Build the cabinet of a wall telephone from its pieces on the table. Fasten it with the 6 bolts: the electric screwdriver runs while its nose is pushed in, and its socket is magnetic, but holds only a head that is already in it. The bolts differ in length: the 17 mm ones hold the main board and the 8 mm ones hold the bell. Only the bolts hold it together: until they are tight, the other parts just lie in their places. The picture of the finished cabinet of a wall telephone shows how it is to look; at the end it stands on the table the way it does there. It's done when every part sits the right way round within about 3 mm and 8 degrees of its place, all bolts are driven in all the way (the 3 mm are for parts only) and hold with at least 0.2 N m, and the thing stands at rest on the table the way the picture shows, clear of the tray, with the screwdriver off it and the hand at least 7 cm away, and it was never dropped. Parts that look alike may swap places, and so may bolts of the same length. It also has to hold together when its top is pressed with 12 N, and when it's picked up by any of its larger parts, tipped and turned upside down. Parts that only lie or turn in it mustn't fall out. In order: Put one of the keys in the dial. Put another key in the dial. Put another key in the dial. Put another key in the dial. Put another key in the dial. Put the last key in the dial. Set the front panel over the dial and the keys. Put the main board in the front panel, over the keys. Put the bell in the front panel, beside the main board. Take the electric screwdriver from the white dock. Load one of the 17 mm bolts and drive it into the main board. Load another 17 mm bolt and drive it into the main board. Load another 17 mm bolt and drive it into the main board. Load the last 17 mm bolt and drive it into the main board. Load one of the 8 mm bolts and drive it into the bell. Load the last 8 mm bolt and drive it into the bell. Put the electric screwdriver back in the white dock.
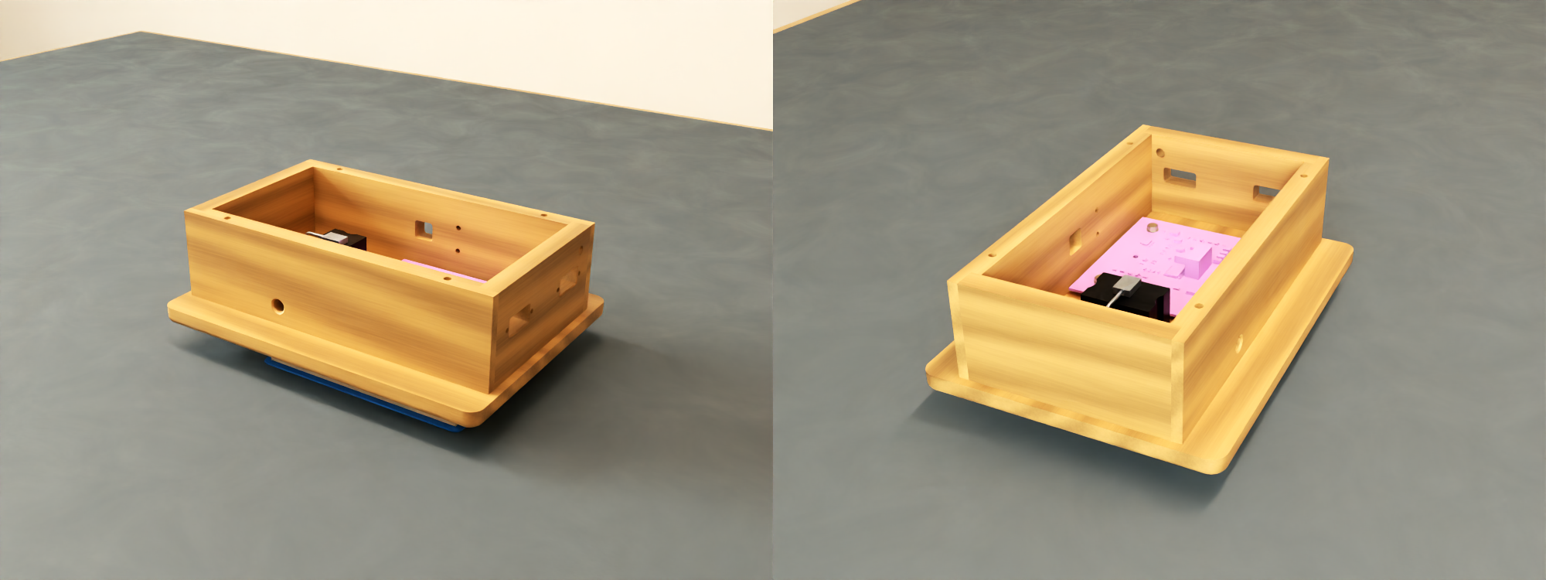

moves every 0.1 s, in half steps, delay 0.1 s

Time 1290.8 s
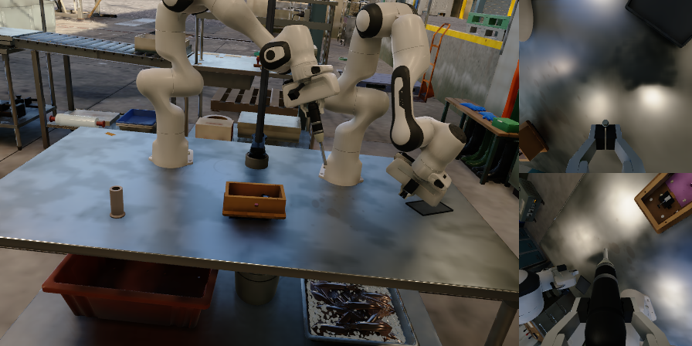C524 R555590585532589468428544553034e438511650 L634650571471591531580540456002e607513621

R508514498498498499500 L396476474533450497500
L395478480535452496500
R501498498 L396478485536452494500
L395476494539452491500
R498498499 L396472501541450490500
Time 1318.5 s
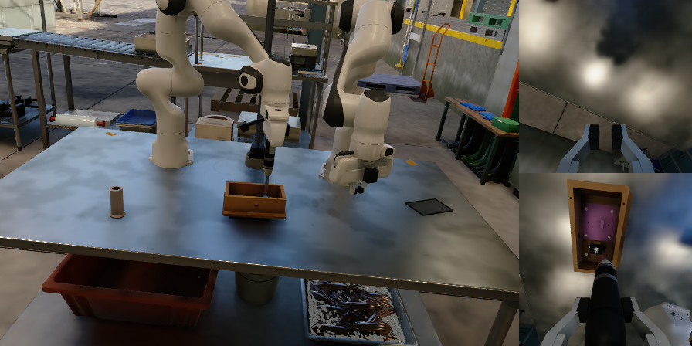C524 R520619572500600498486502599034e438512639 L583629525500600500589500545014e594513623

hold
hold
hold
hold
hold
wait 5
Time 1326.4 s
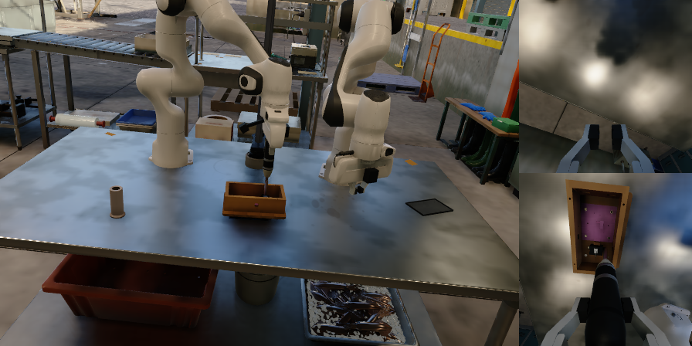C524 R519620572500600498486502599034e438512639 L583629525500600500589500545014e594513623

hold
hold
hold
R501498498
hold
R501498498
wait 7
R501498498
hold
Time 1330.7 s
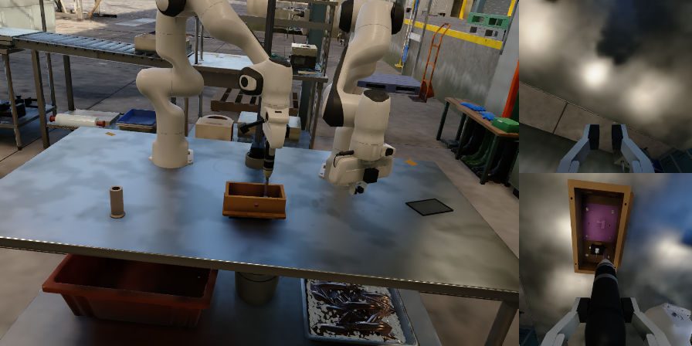C524 R520620571500600499486501599034e438513638 L583629525500600500589500545014e594513623

hold
hold
hold
hold
hold
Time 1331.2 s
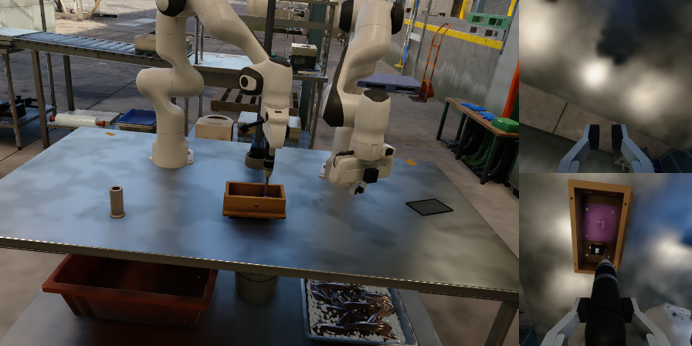C524 R520620571500600498486501599034e438513638 L583629525500600500589500545014e594513623

hold
hold
hold
hold
hold
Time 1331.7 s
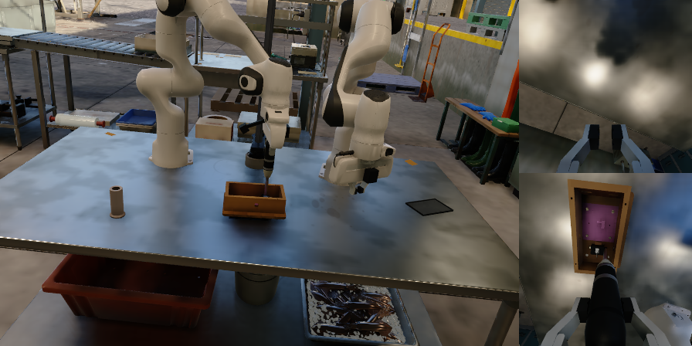C524 R520620571500600499486501599034e438513638 L583629525500600500589500545014e594513623

hold
hold
hold
hold
R500500500
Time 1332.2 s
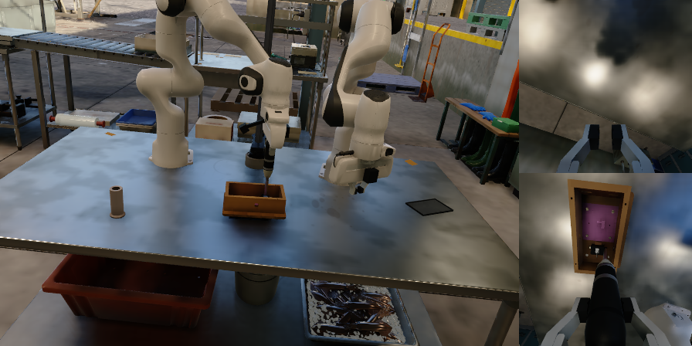C524 R520620571500600499486501599034e438513638 L583629525500600500589500545014e594513623

hold
R500500500
hold
R502500501
hold
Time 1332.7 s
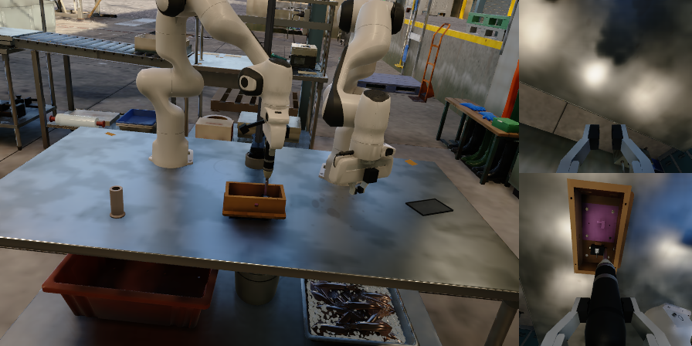C524 R520621571500600498486501599034e438513638 L583629525500600500589500545014e594513623

R500500500
R500500500
R500502500
hold
hold
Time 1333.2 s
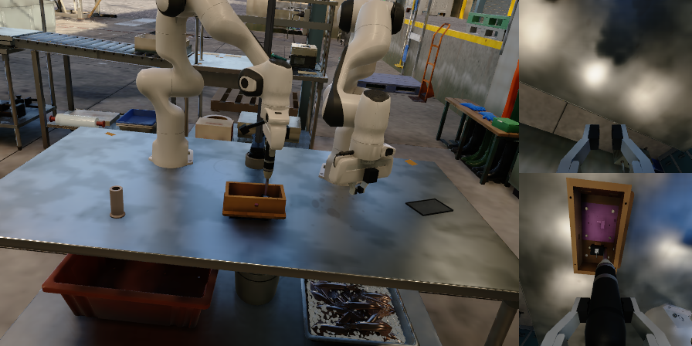C524 R520621572500600498486502599034e438513637 L583629525500600500589500545014e594513623

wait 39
R500500500
R500506500
R500506500
hold
hold
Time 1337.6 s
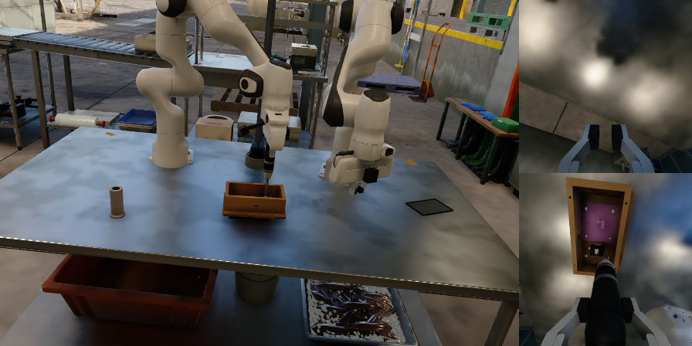C524 R520622571499600499486501599034e439513637 L583629525500600500589500545014e594513623

hold
hold
R500504500
R500506500
hold
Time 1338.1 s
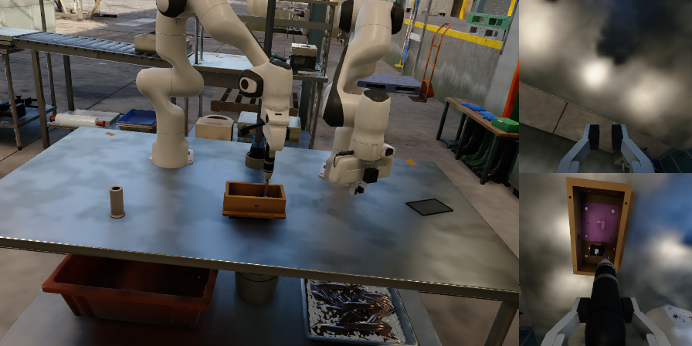C524 R520622571499600498486501599034e439513637 L583629525500600500589500545014e594513623

hold
R500506500
hold
hold
hold
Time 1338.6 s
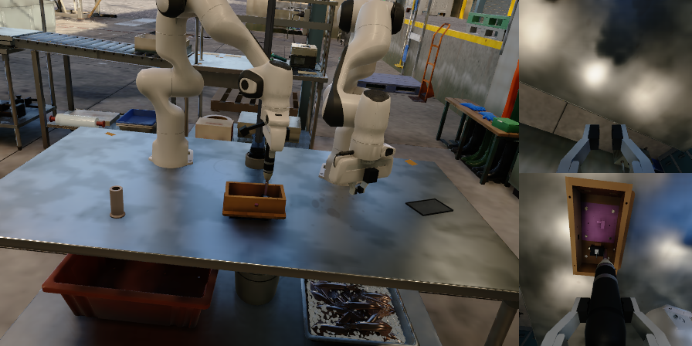C524 R520622571499600499486501599034e439513636 L583629525500600500589500545014e594513623

R500506500
hold
hold
R498506499
hold
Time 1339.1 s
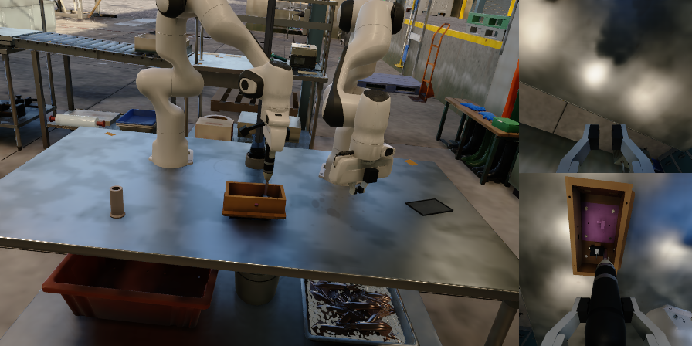C524 R520623571499600499486501599034e439513636 L583629525500600500589500545014e594513623

hold
R500506500
R500508500
hold
hold
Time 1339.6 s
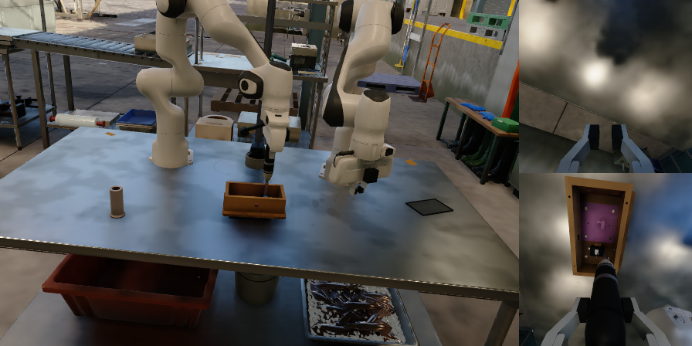C524 R520623571499600499486501599034e439513636 L583629525500600500589500545014e594513623

hold
hold
hold
R500508500
hold
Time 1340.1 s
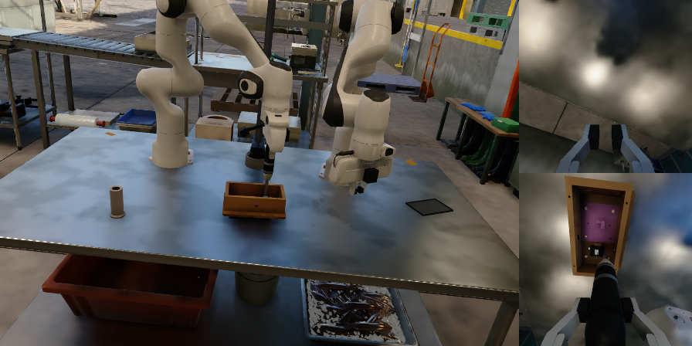C524 R520623571499600499486501599034e439513636 L583629525500600500589500545014e594513623

hold
hold
hold
hold
hold
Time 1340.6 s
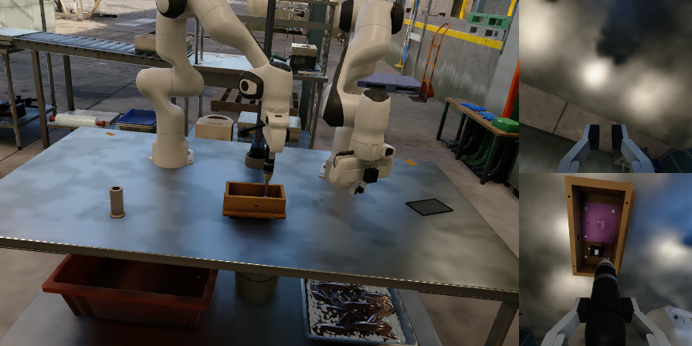C524 R520623571499600499486501599034e439513635 L583629525500600500589500545014e594513623

hold
hold
hold
hold
hold
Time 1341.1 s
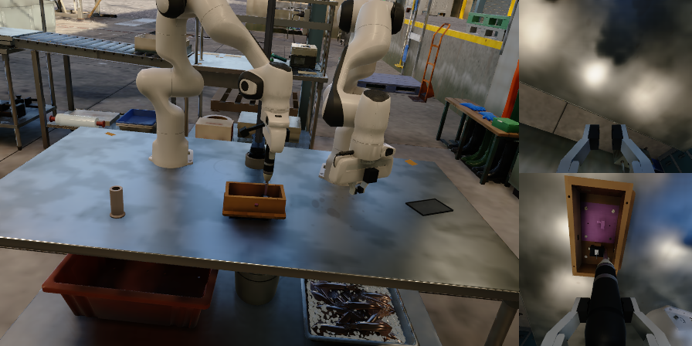C524 R520623571499600499486501599034e439513635 L583629525500600500589500545014e594513623

hold
R499506502
hold
R500506500
hold
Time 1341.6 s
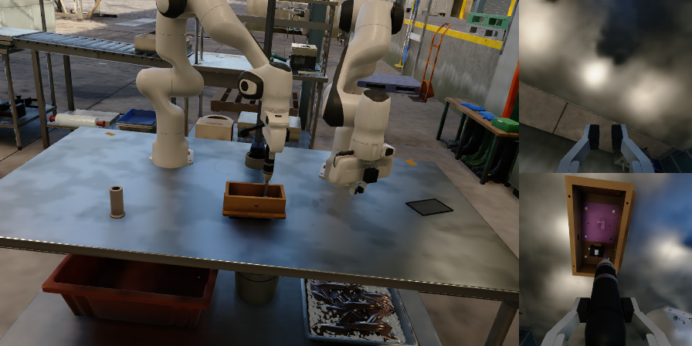C524 R520623571499600499485501599034e439513636 L583629525500600500589500545014e594513623

hold
hold
hold
hold
hold
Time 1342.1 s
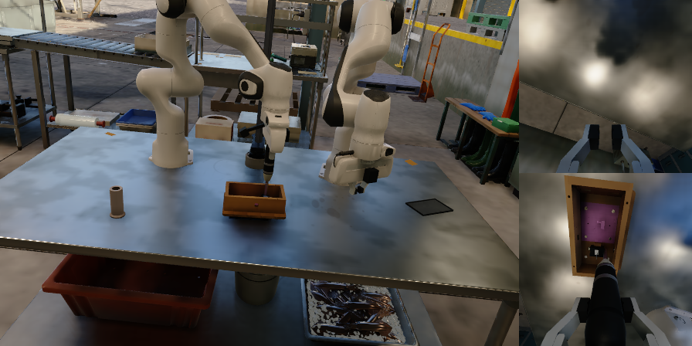C524 R520623571499600499486501599034e439513635 L583629525500600500589500545014e594513623

hold
hold
hold
hold
hold
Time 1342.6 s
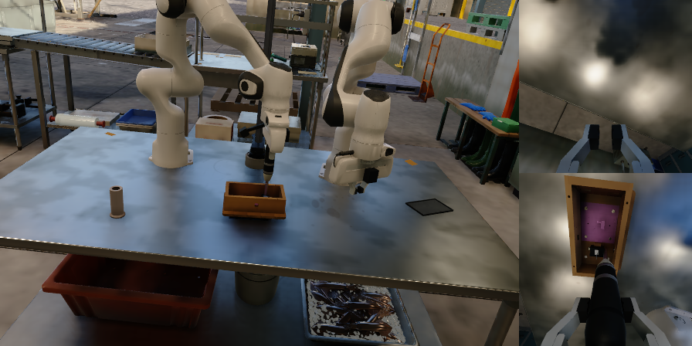C524 R520623571499600499486501599034e439513635 L583629525500600500589500545014e594513623

hold
hold
hold
R500502500
R500500500
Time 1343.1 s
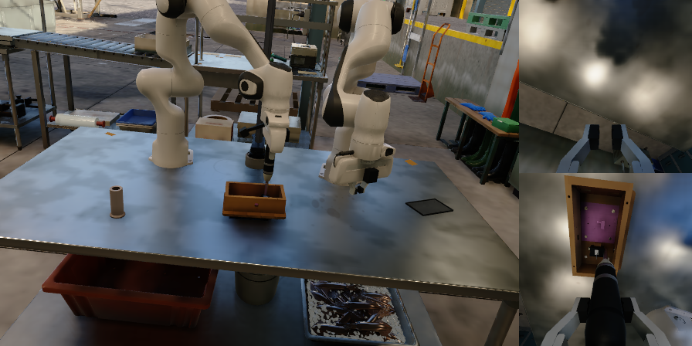C524 R520623571499600499486501599034e439513635 L583629525500600500589500545014e594513623

R500498500
R500498500
R498498499
hold
hold
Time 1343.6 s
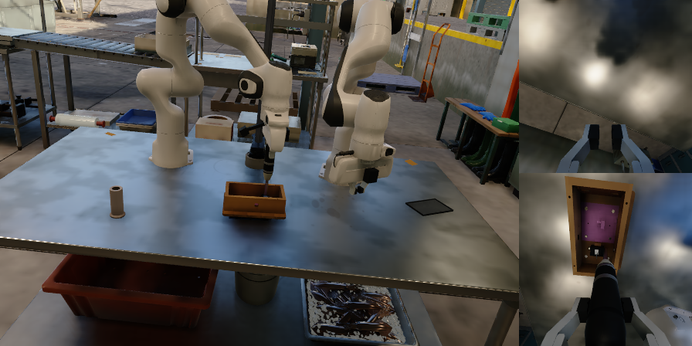C524 R520623571500600499486501599034e439513636 L583629525500600500589500545014e594513623

R500498500
hold
hold
hold
hold
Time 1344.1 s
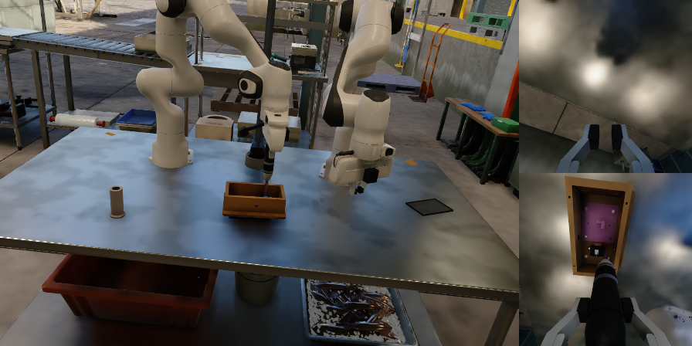C524 R520623571500600499486501599034e439513636 L583629525500600500589500545014e594513623

hold
hold
hold
hold
hold
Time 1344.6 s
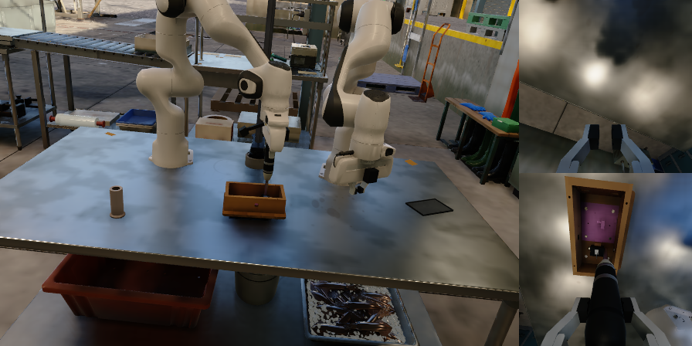C524 R520623571500600499486501599034e439513636 L583629525500600500589500545014e594513623

hold
hold
R500498500497500501500
hold
hold
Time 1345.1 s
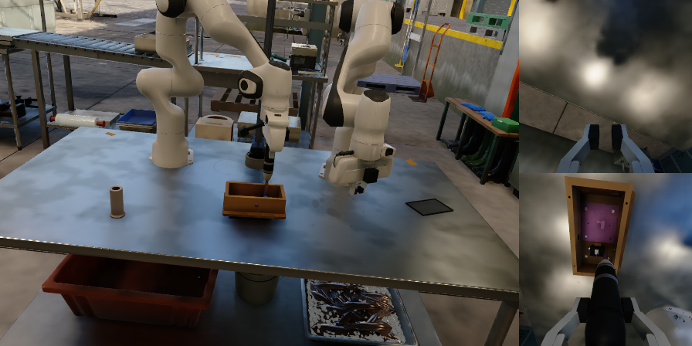C524 R520623571500600499486501599034e439513636 L583629525500600500589500545014e594513623

hold
hold
hold
hold
hold
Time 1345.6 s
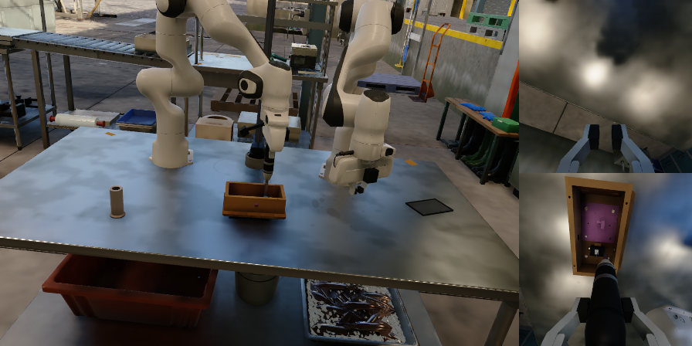C524 R520623571500600499486501599034e439513636 L583629525500600500589500545014e594513623

hold
hold
hold
hold
hold
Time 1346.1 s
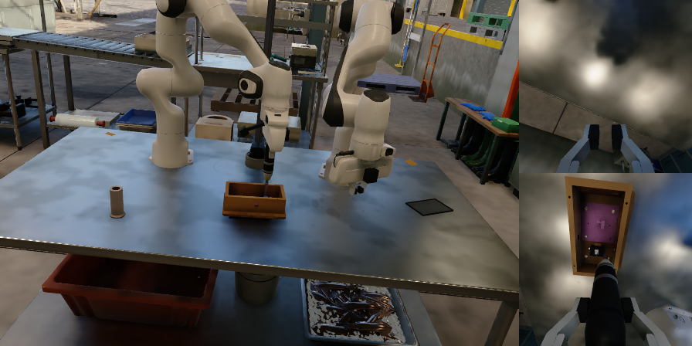C524 R520623571500600499486501599034e439513636 L583629525500600500589500545014e594513623

hold
hold
hold
hold
hold
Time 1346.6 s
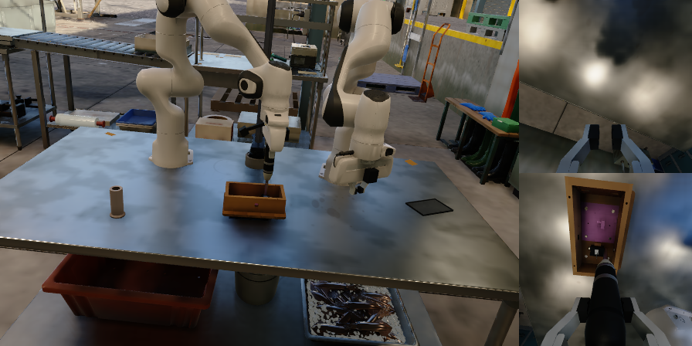C524 R520623571500600499486501599034e439513636 L583629525500600500589500545014e594513623

hold
hold
hold
hold
hold
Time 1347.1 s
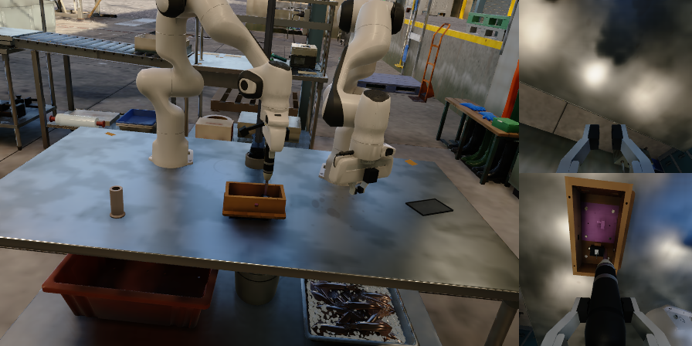C524 R520623571500600499486501599034e439513636 L583629525500600500589500545014e594513623

R500502500
R500506500
hold
hold
hold
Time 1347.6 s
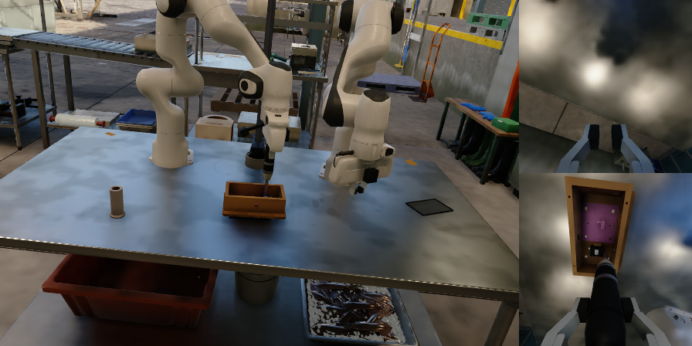C524 R520623571500600499486501599034e439513636 L583629525500600500589500545014e594513623

hold
hold
R498506499
R498508499
hold
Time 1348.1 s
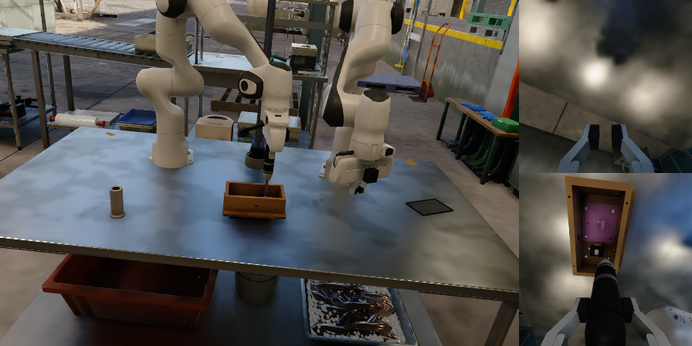C524 R520623571500600499486501599034e439513636 L583629525500600500589500545014e594513623

hold
R500508500
hold
hold
hold
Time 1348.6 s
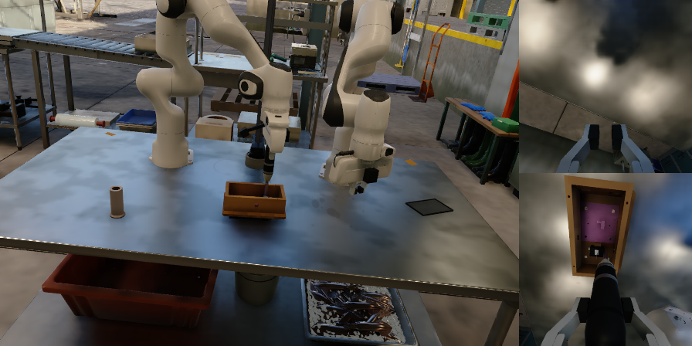C524 R520623571499600499486501599034e439513635 L583629525500600500589500545014e594513623

hold
R498508499
hold
hold
hold
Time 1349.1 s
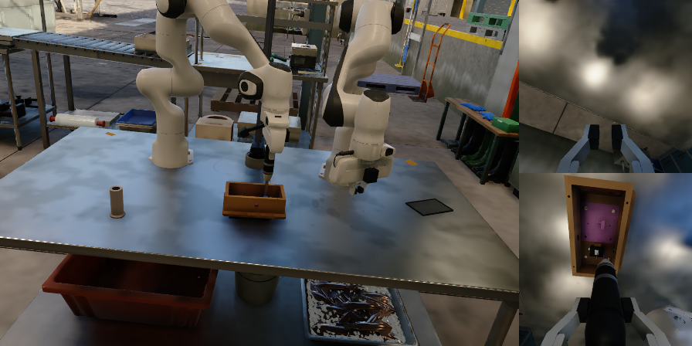C524 R520624571499600499486501599034e439514635 L583629525500600500589500545014e594513623

hold
hold
R499506502
R499502502
R500500500
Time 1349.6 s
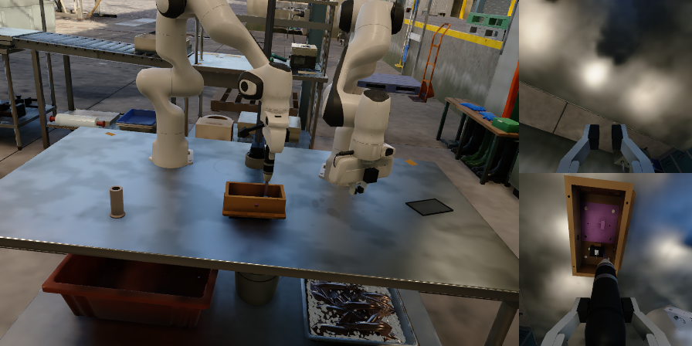C524 R520623571499600499486501599034e439513635 L583629525500600500589500545014e594513623

R500500500
R500500500
R500498500
hold
hold
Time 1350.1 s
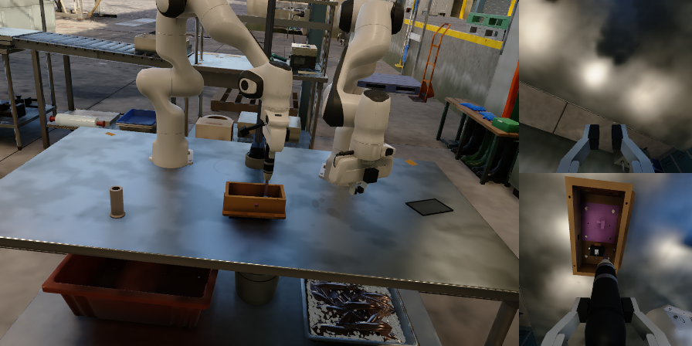C524 R520623571499600499486501599034e439513636 L583629525500600500589500545014e594513623

hold
hold
hold
hold
hold
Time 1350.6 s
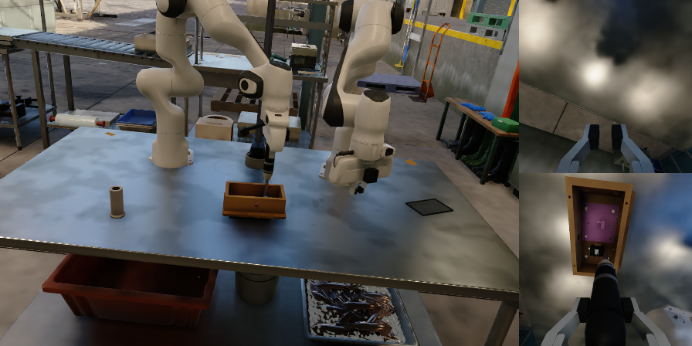C524 R520623571499600499486501599034e439513636 L583629525500600500589500545014e594513623

hold
R498496499
hold
hold
hold
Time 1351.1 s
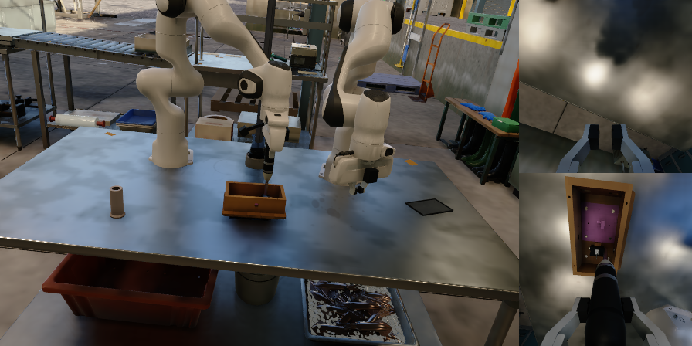C524 R520623571500600499486501599034e439513636 L583629525500600500589500545014e594513623

hold
hold
hold
hold
hold
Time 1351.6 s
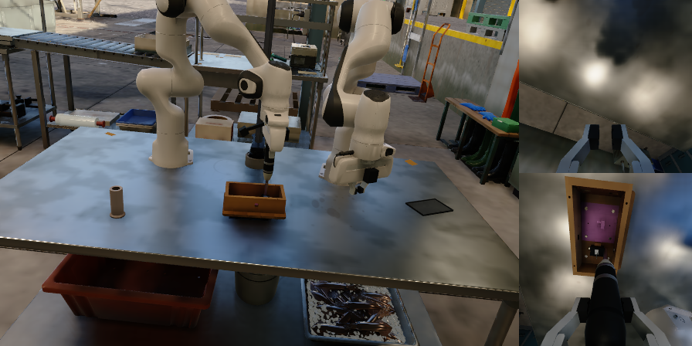C524 R520623571500600499486501599034e439513636 L583629525500600500589500545014e594513623

R500494500
R500492500
hold
R501494498
hold
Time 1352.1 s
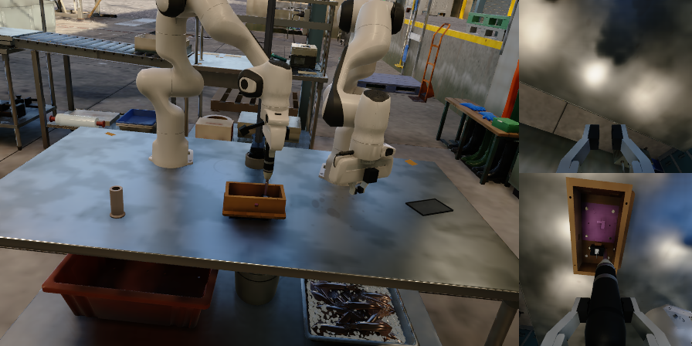C524 R520622571500600498486502599034e439513637 L583629525500600500589500545014e594513623

hold
hold
hold
hold
R500496500
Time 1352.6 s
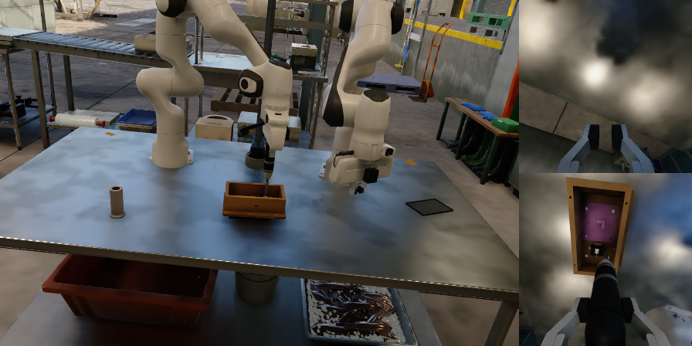C524 R520622571500600498486501599034e439513637 L583629525500600500589500545014e594513623

R500494500
R500494500
hold
hold
hold
